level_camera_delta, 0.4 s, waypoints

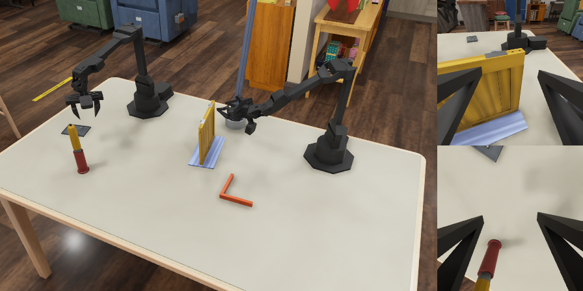R -562 927 1385, -5 100 -1, 92 5 40, 61. L 24 880 1388, -80 28 53, 57 6 82, 64. Camera 1843, 0 62 79, 100 0 0

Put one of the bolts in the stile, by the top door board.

R414537560500552496499 L500500500500500500499
